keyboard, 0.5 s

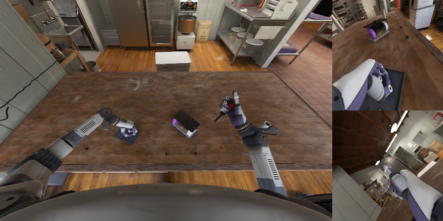R 237 380 336, -95 -21 22, 28 -28 92, 0, tips 66 95 80, 22 46 79, 5 37 68, -11 36 66, -29 46 73. L -235 695 324, 10 93 -36, -96 -1 -29, 0, tips 18 -41 105, 19 -53 107, 7 -45 63, -10 -43 56, -22 -42 51. Base. Head 0 52. Camera 699, 0 79 61, 100 0 0

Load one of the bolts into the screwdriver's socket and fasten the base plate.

R> a1 r1 L> d1 r1
